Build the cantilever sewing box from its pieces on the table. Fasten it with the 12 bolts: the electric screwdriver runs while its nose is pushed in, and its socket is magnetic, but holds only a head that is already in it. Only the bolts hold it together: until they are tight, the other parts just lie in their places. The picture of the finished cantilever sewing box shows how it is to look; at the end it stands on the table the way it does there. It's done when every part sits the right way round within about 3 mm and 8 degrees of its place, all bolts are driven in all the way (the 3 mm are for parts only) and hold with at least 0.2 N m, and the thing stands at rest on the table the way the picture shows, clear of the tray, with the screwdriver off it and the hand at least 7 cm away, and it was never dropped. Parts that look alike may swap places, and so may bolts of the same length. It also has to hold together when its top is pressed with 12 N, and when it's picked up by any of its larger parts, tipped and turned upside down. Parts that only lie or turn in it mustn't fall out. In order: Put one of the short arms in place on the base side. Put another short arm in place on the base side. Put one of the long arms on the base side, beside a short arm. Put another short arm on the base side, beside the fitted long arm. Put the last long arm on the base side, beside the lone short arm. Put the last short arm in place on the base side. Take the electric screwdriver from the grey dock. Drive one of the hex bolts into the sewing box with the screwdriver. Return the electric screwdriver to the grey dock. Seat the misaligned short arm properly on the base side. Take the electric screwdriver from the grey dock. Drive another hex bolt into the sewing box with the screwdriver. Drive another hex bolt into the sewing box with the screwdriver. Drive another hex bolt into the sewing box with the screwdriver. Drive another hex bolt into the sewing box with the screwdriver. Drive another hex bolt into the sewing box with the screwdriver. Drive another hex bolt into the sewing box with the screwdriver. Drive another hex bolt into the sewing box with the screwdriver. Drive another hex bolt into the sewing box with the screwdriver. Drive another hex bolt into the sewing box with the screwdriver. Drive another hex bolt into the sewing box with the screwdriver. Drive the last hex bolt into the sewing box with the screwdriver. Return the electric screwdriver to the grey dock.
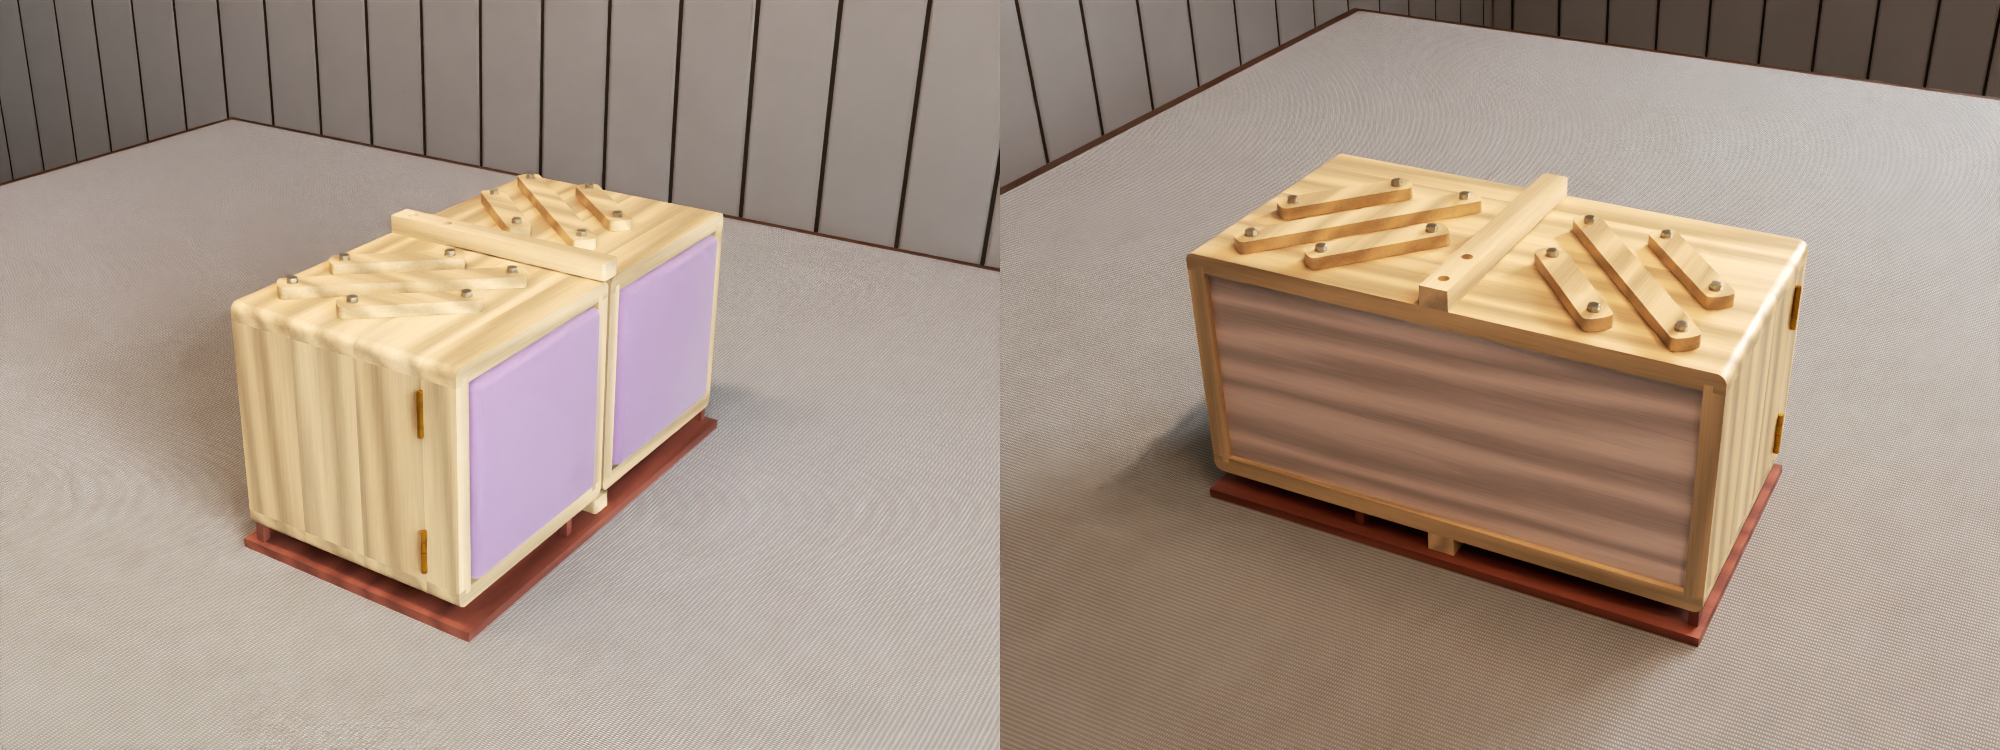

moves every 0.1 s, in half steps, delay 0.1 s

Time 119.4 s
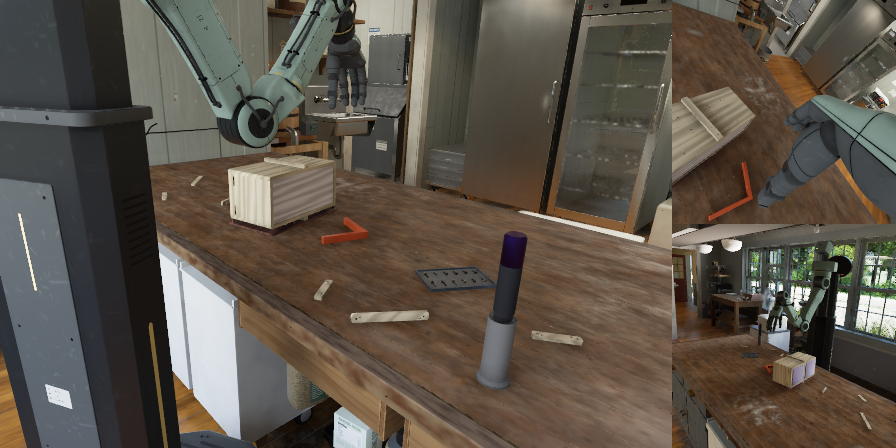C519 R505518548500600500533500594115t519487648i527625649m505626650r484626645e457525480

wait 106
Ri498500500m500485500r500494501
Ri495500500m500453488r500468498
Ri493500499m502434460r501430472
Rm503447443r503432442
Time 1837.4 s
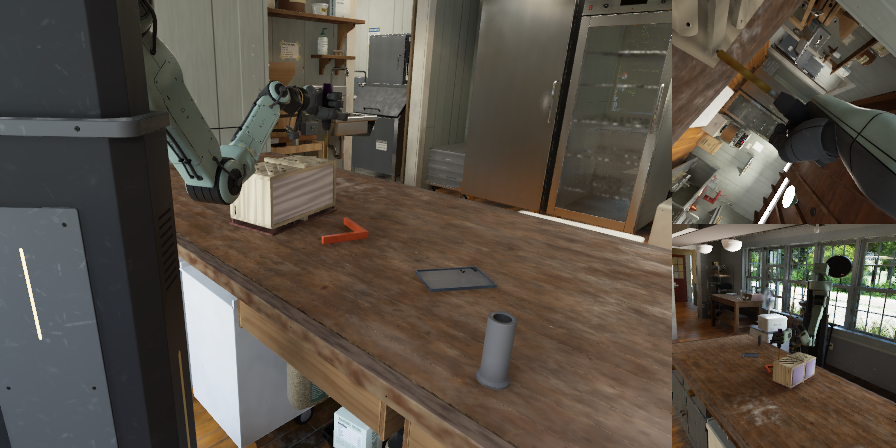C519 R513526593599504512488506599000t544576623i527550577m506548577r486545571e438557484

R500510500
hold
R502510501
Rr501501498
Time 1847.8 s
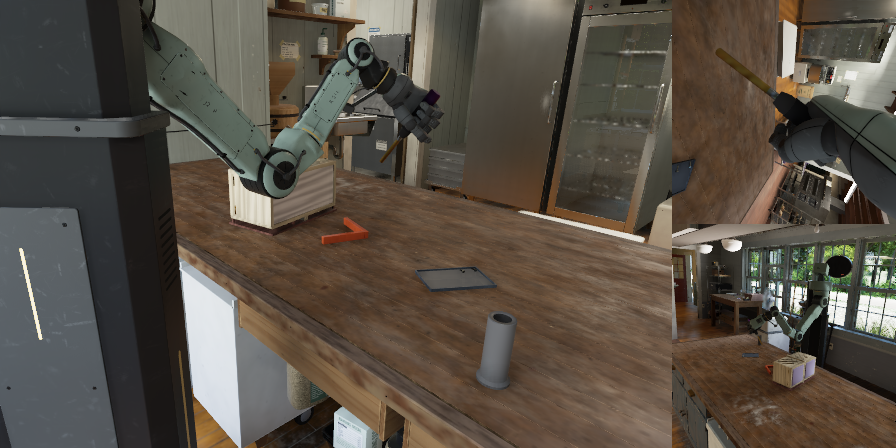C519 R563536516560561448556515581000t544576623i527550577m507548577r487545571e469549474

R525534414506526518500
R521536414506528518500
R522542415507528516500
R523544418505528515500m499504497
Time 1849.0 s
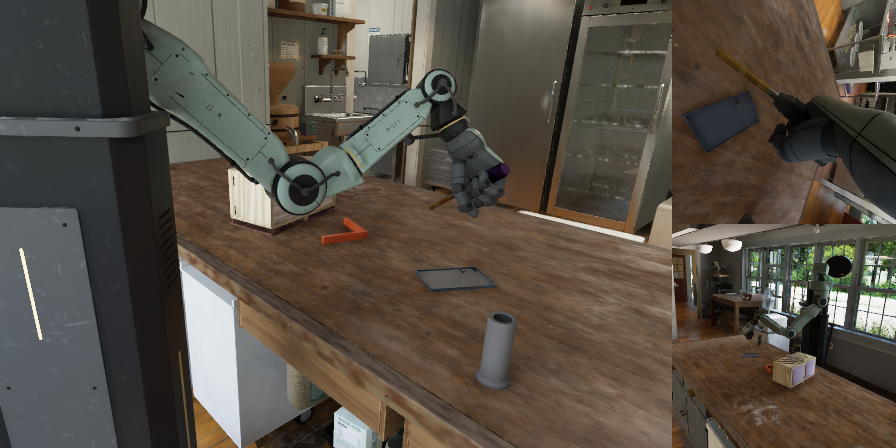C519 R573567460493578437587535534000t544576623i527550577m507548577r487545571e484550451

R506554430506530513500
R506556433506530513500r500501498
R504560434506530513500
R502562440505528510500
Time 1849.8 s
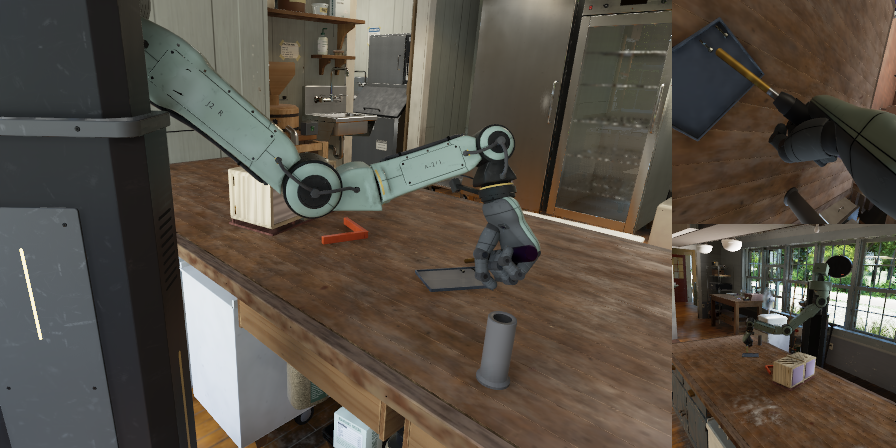C519 R573594433455576453586551500000t544576623i527550577m507548577r487545571e491547438

hold
hold
hold
Rm499503498
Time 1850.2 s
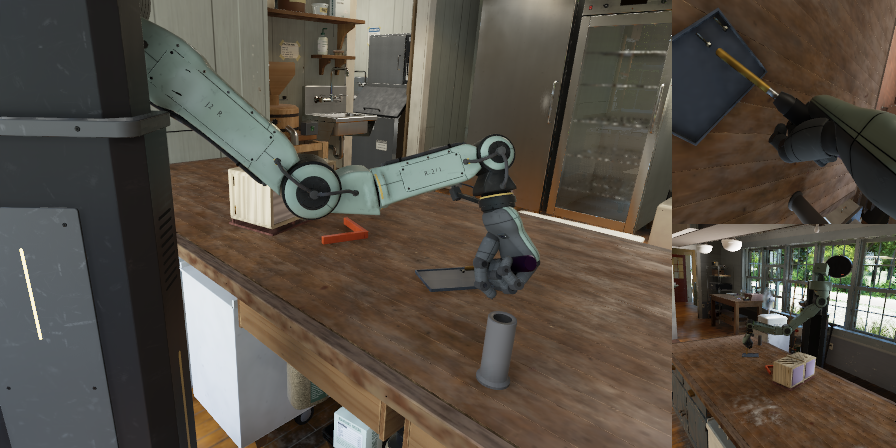C519 R573597433455576453586551500000t544576623i527550577m508548577r487545571e491548438

R500498500501500498500
hold
R500498500501500498500
hold
R500498500501500498500
Ri500507494
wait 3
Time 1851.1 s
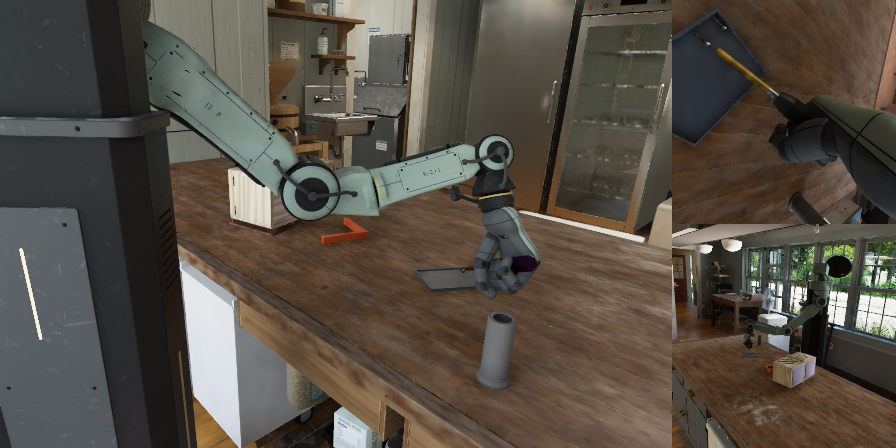C519 R573597433456577454587550501000t544576623i527550577m507548577r486545571e490548438

Rr499501499
hold
Rm501503497
Rr500501499
Ri501507494
hold
hold
Rm500503497
Rr501501498
hold
hold
Rm499503497
Ri501507494
hold
hold
Rr499501499
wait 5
Rm501504498
Rr500501498
hold
hold
Rm500503497
hold
hold
hold
Rm499503497
R499500502
R501502503501500498500
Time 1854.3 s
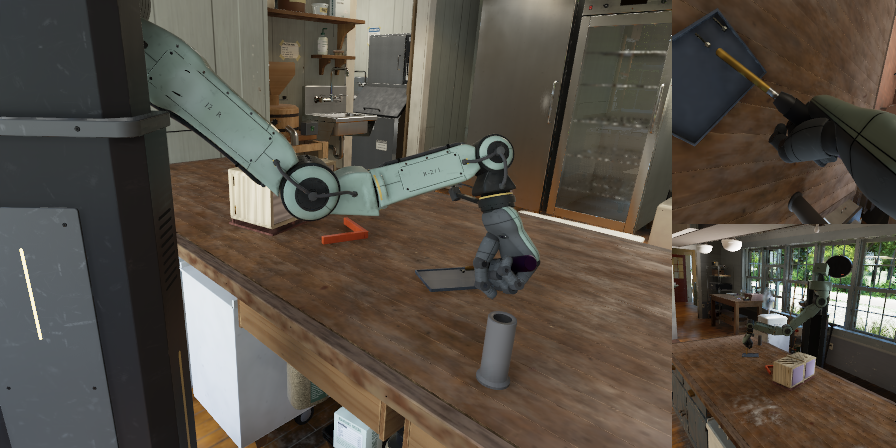C519 R573597433456577454587550501000t544576623i527550577m507548577r486545571e490548438

R501506506r501501499
R502510508500500496500
R501508510
R499502509
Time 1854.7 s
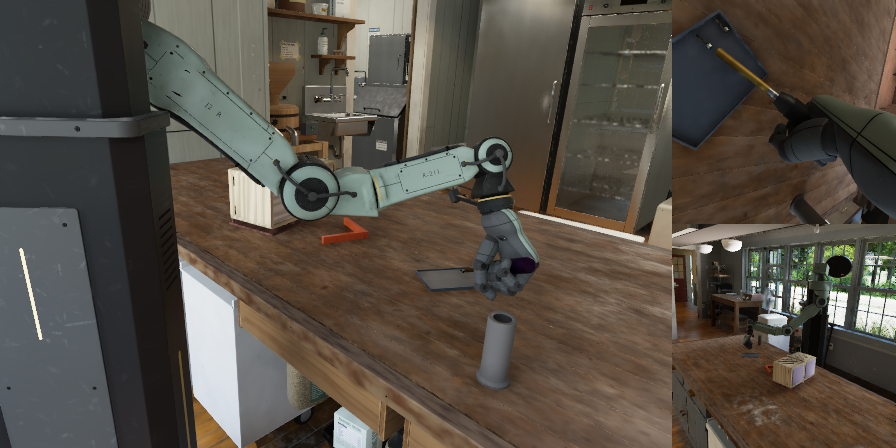C519 R573599434457577453587549500000t544576623i527550577m507548577r487545571e490548438

R499500509
R499500509r499501498
R497498508m500503498
R497498508
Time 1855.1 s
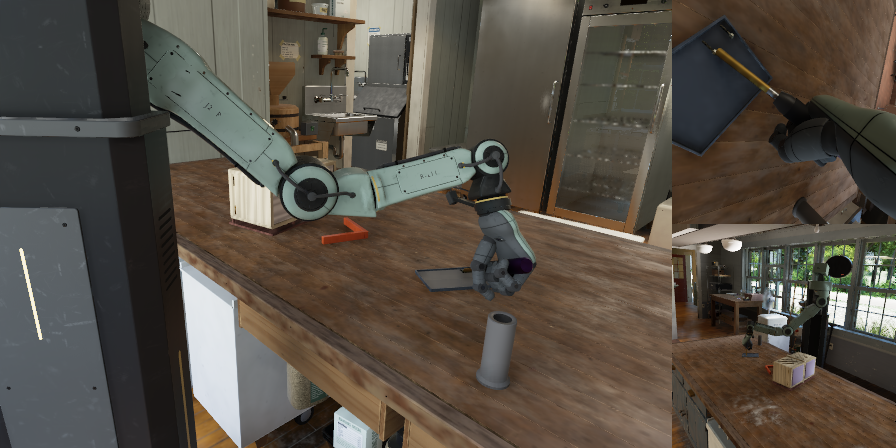C519 R573600437457578453588548500000t544576623i527550577m507548577r487545571e490549439

R498498503
R499498497
R501498491
R501500491m501503497
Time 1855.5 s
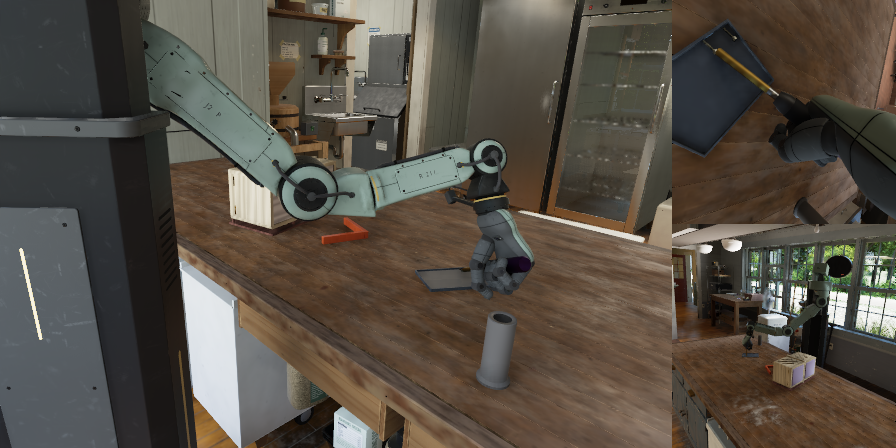C519 R573600437457578453588548500000t544576623i527550577m507548577r486545571e489549439

R501500494
R501502498
R500502500
hold
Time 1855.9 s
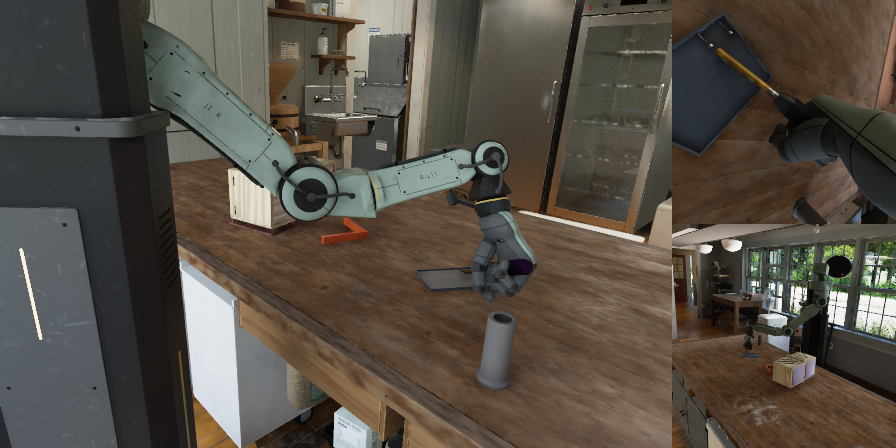C519 R573600436457578453588548500000t544576623i527550577m508548577r486545571e489549439

hold
Rm499503498
hold
hold
hold
hold
hold
Rr500502499
Rm500503497
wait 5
Rr500501498
hold
hold
hold
hold
Rm501503497
hold
hold
hold
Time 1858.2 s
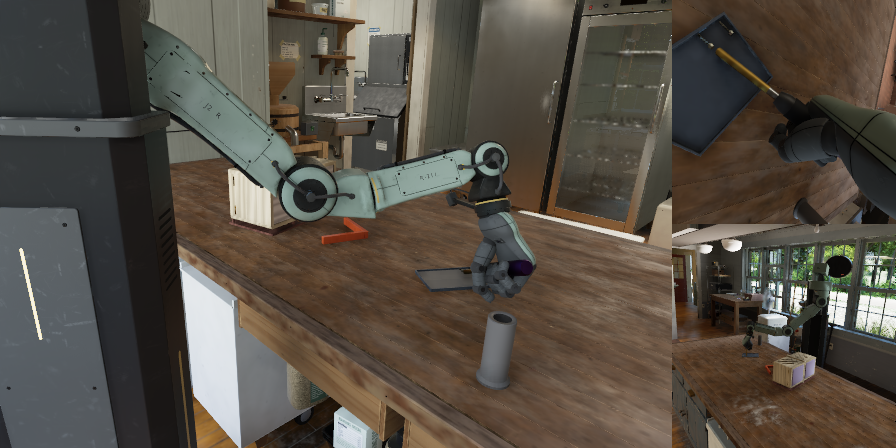C519 R573600436457578454588548501000t544576623i527550577m508548577r487545571e489549439

Ri501507493
hold
Rm499503498
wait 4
Ri500507494
Rr500501498
hold
Rm500503497
hold
R499498502
R498496503500498500500
R499496506i501507494
R499496506
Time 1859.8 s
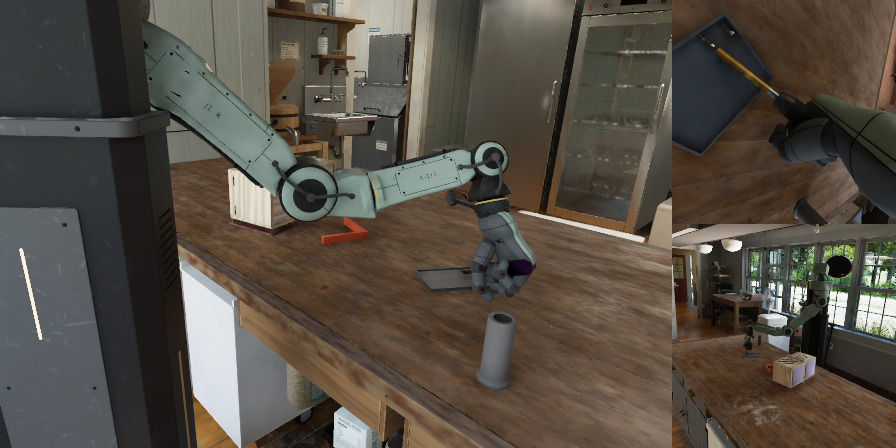C519 R573600436458578453587549501000t544576623i527550577m507548577r487545571e489549439

hold
R498498503r500501499
R498500503
R500500504
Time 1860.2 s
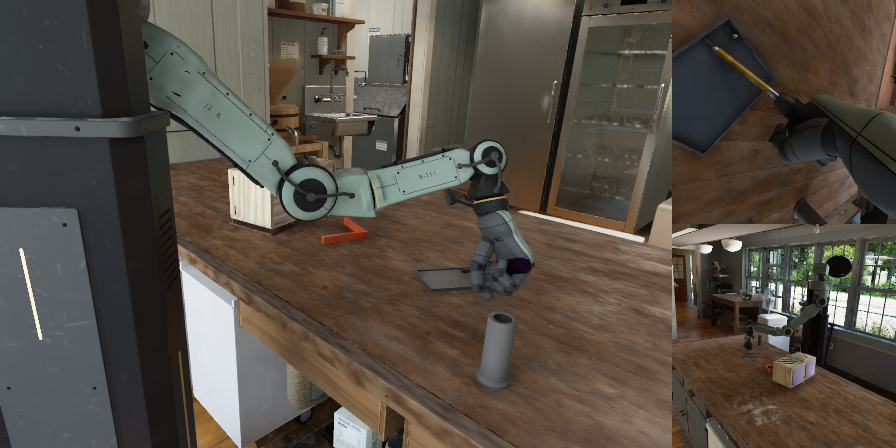C519 R573600437458577453587549501000t544576623i527550577m507548577r487545571e489549439

R501502503
R499502502m501503498
hold
R500498496
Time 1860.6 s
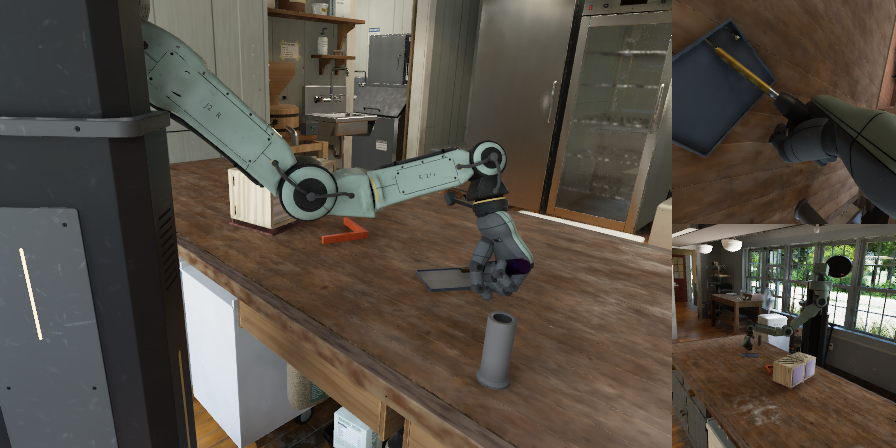C519 R573601438458578453587549501000t544576623i527550577m507548577r487545571e489549440

R501494494499502502500
R500492496500504507500
R497494498501504510500m500503497
R494496501499506509500
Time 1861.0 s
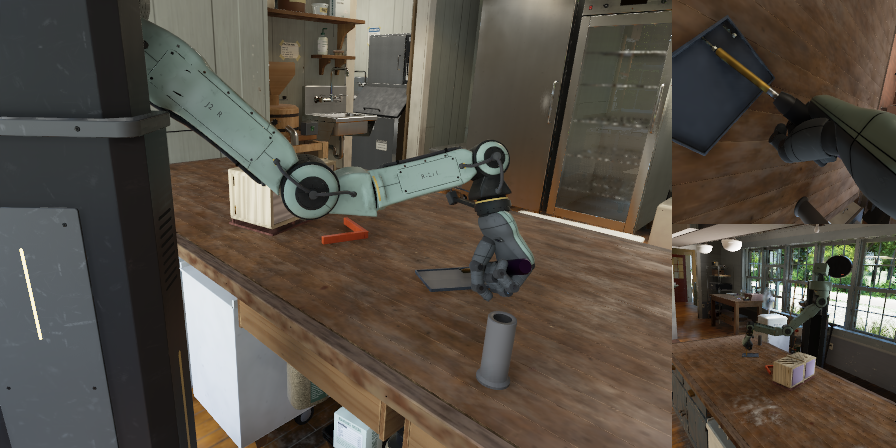C519 R572600437455576454586551500000t544576623i527550577m508548577r487545571e491547439

R495498504499506509500m499503497
R497496505
R498498503
R500500504
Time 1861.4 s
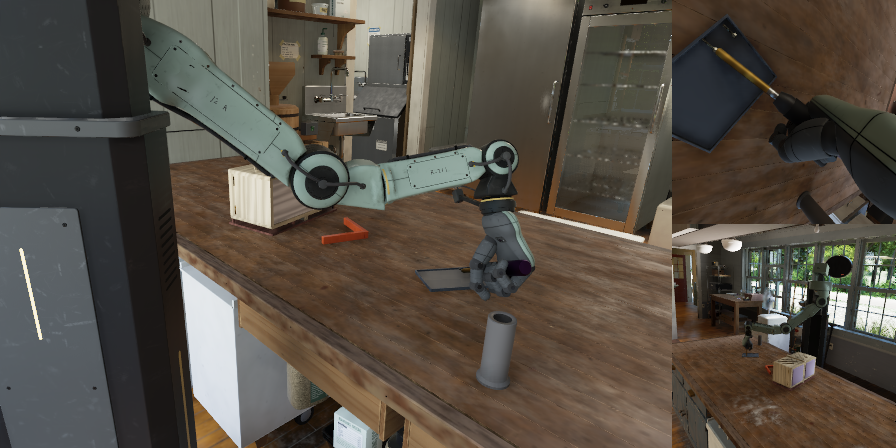C519 R571600437448573455582557497000t544576623i527550577m507548577r487545571e494544440

R501502503
R501502503
hold
R499498502i501507494
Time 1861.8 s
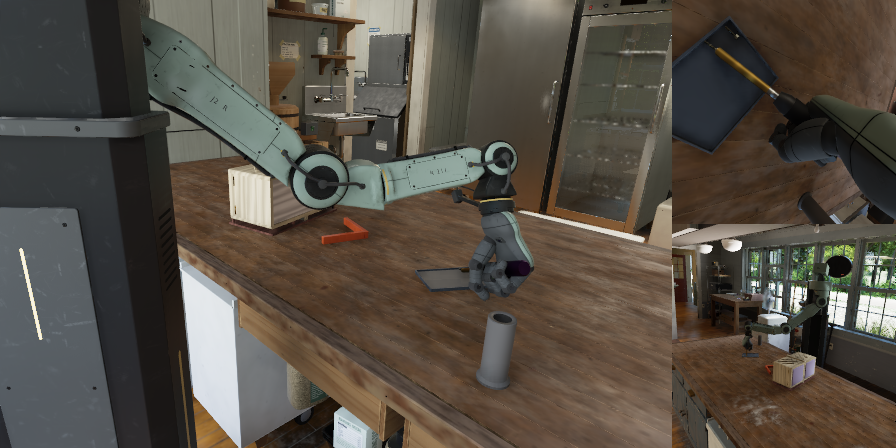C519 R571600438448573455583556497000t544576623i527550577m507548577r487545571e494544440

R499496502
R500494500
R500492496
R501490494
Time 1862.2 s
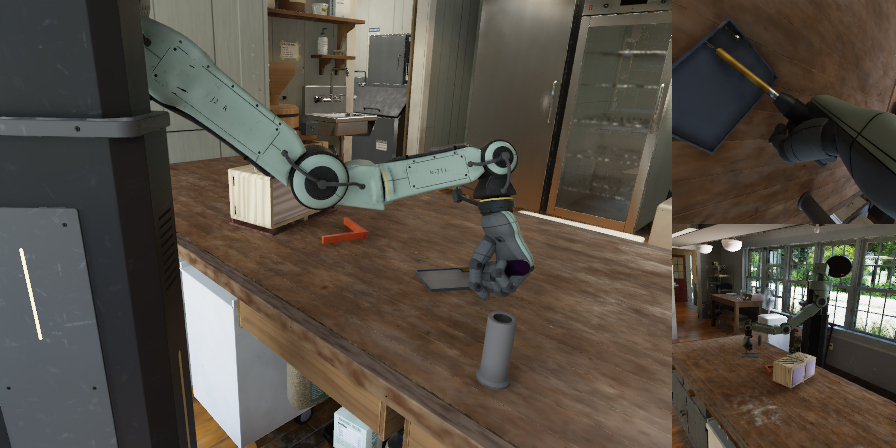C519 R571600438448573455583556497000t544576623i527550577m507548577r487545571e494544440

R501490494r500500498
R501490491
R501490491
R501490491r500501498
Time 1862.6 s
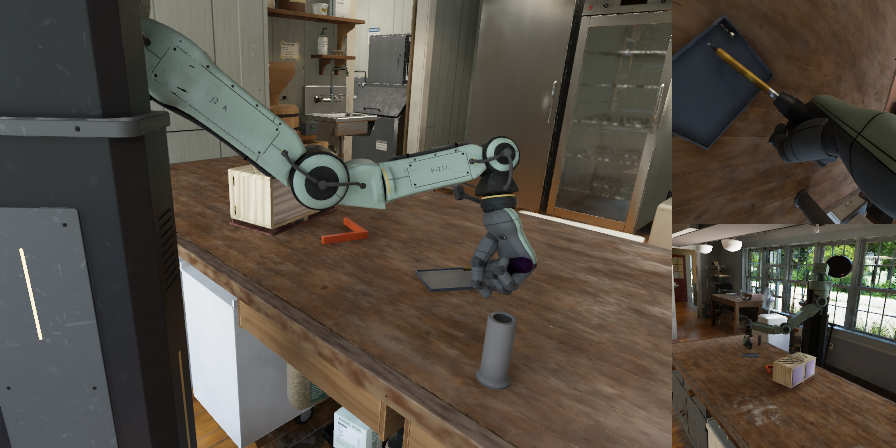C519 R571598436448573455583556497000t544576623i527550577m507548577r487545571e494544440

R501492494m501503498
hold
hold
hold
hold
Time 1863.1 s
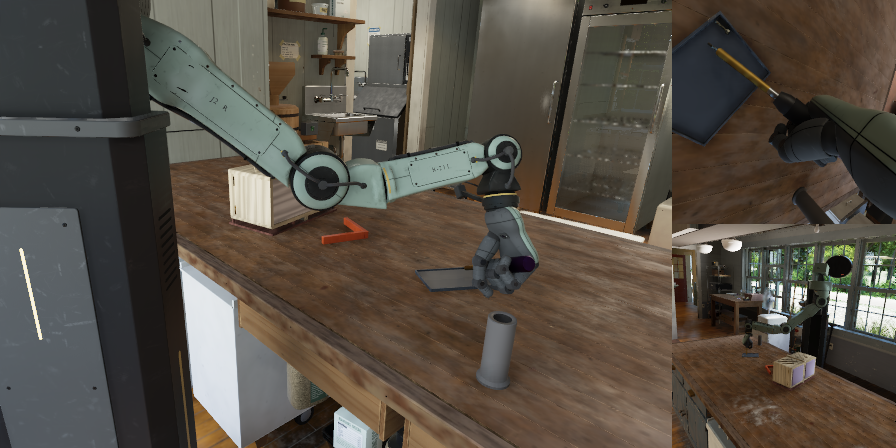C519 R572597435448573455582556497000t544576623i527550577m508548577r487545570e494544439

R500496500
Rm499503498r499501499
hold
hold
hold
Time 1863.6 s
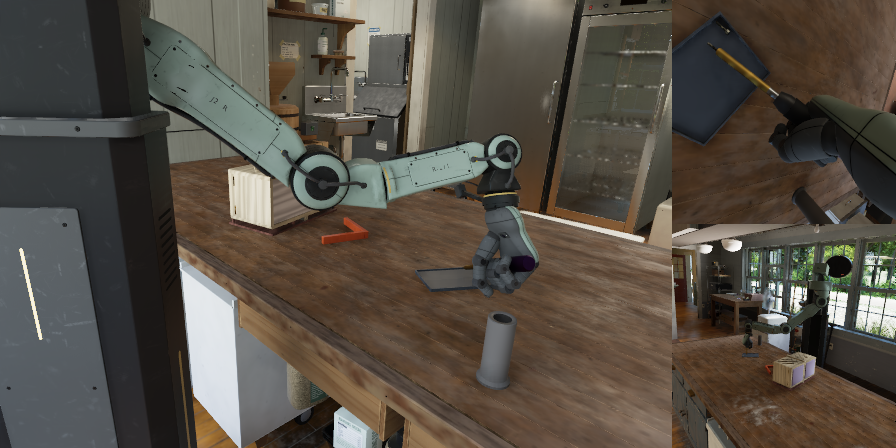C519 R572597435448573455582556497000t544576623i527550577m507548577r486545571e494544439

hold
Rr500502499
Rm500503497
hold
Rr501501498
hold
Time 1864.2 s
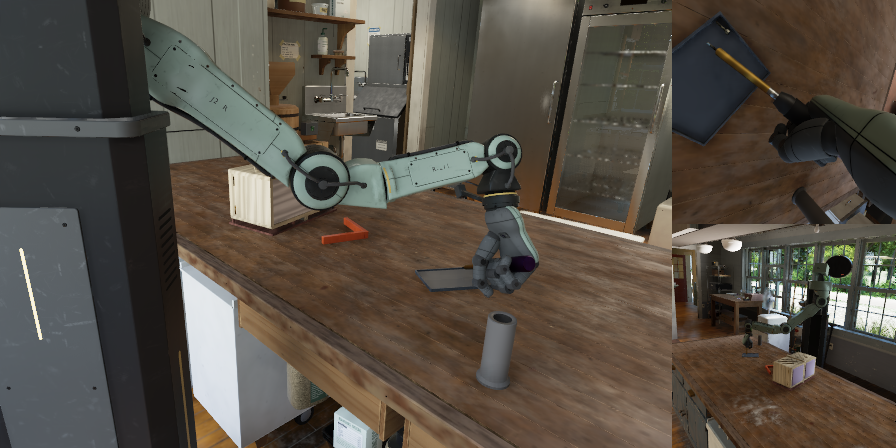C519 R572597435448573455582556497000t544576623i527550577m507548577r487545571e494544439

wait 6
Rr499501499
hold
hold
hold
hold
hold
Rr500501498
hold
hold
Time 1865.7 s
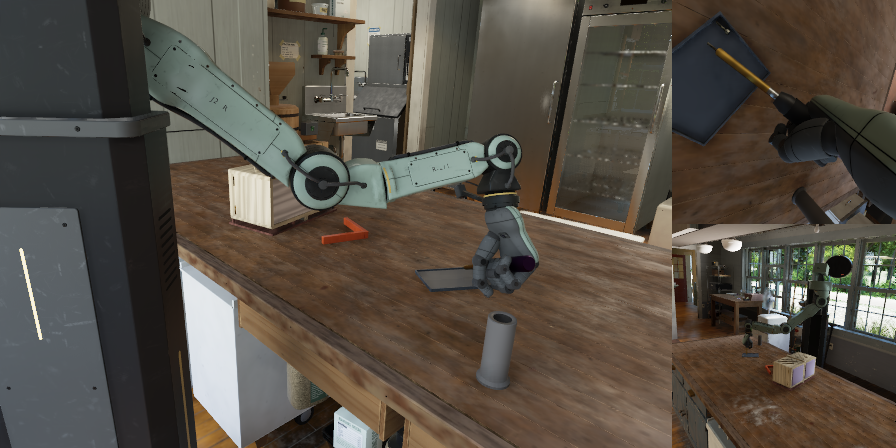C519 R572597435448573455582556497000t544576623i527550577m507548577r486545571e494544439

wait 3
Rm501503498
Ri500507493
hold
hold
Rr501501499
